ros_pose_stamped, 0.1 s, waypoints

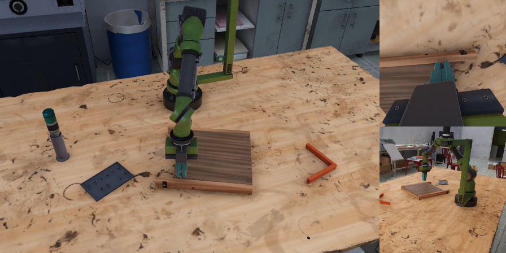R 456 -139 68, 4 -4 -100, -30 -95 2, 6. Camera 1163 -335 857, -74 23 -64, 30 95 0
pose: {position: {x: 0.4559, y: -0.1394, z: 0.0680}, orientation: {x: 0.988, y: -0.152, z: 0.023, w: 0.015}}
gripper: {position: 0.0058}

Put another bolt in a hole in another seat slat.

pose: {position: {x: 0.4646, y: -0.0870, z: 0.0707}, orientation: {x: 0.996, y: 0.086, z: 0.014, w: 0.011}}
gripper: {position: 0.0001}
